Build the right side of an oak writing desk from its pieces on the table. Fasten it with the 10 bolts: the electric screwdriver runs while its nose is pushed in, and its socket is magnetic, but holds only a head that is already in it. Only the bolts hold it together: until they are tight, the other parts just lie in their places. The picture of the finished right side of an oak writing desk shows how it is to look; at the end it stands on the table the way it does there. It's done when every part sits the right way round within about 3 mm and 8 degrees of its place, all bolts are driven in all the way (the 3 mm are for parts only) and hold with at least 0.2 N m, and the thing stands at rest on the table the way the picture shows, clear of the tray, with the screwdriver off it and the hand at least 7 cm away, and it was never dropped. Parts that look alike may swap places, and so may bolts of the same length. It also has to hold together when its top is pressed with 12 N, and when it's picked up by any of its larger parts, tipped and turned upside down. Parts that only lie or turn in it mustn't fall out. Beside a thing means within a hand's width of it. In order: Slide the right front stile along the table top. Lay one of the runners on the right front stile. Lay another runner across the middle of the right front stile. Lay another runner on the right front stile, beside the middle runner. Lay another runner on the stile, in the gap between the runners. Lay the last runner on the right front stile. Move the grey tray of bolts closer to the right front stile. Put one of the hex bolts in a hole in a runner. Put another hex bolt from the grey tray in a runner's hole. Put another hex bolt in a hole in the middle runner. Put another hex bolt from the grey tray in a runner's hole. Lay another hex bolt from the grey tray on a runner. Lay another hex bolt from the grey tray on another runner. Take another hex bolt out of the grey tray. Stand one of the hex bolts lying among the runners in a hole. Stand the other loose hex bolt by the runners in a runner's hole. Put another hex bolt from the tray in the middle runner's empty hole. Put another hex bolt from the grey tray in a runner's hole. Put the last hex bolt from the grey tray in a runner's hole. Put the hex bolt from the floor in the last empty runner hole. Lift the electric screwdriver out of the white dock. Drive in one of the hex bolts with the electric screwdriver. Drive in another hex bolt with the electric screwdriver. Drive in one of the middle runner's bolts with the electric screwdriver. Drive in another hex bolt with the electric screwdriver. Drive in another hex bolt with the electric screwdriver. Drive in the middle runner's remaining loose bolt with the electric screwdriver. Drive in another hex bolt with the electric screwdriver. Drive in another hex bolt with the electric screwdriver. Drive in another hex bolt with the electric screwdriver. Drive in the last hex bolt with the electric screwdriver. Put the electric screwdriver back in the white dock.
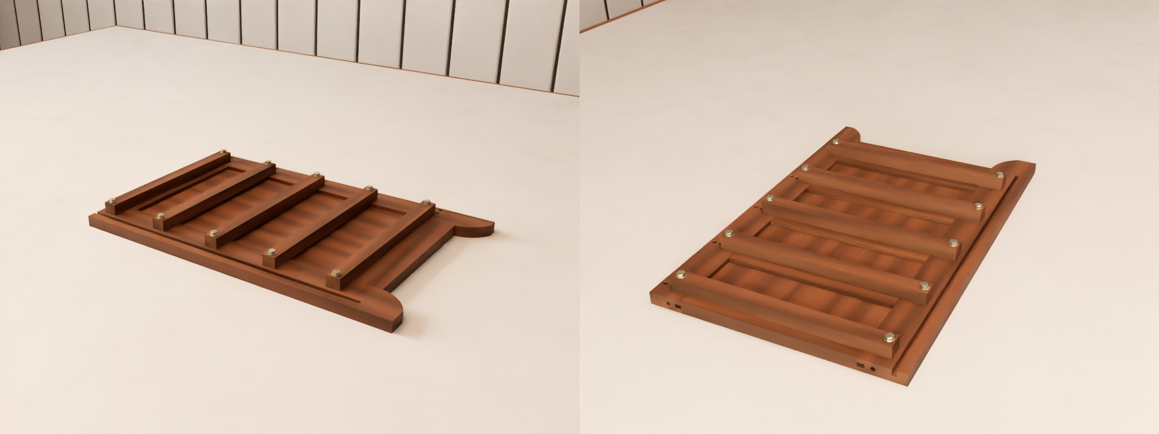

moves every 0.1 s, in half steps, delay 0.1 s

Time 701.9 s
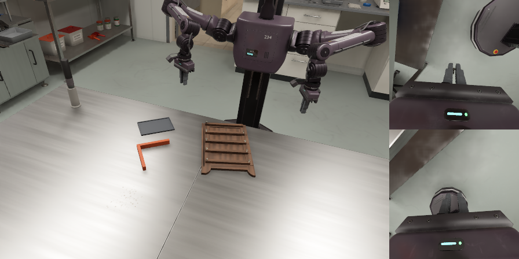C537 R488665577499600501434498576016e469586646 L633671527500600501498499600006e697584557

R501452504e471428488 L502450502e511434463
R500460504e469434488 L502460502e513442463
R500468504e469444488 L502468502e513452463
R500478504e471454490 L502478502e513464463
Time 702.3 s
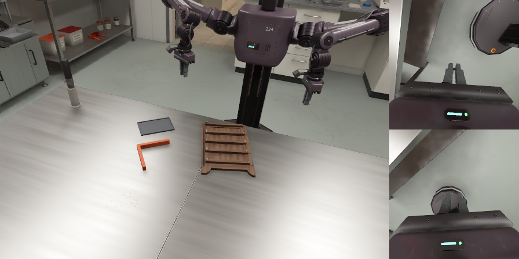C537 R488655577499600501434498575016e469575646 L633660527501600501498499600006e697573557

R500486502e473466489 L502486502e512474467
Re475478489 Le510484471
Re479488491 Le509490477
Re485494492 Le506494483
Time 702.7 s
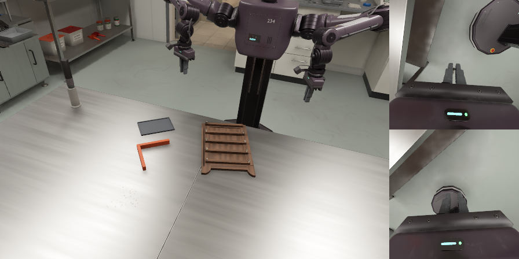C537 R488651577499600501434499575016e466570645 L633657527500600501498499600006e698569554

hold
hold
hold
hold
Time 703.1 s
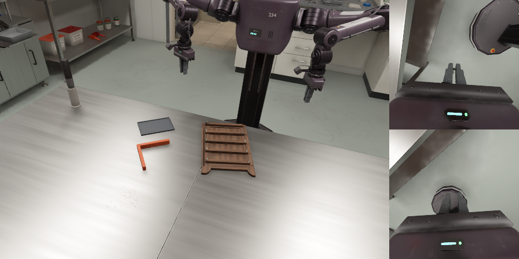C537 R488652577499600501434499575016e466570645 L633657527500600501498499600006e698569553

hold
hold
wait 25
B503499500
B510495500
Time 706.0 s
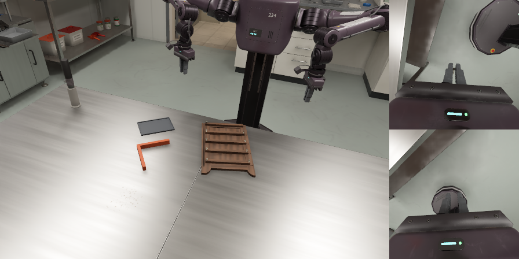C537 R488652577499600500434499575016e466570645 L633657527500600501498499600006e698569554

B518491500
B527487500
B535483500
B541480500
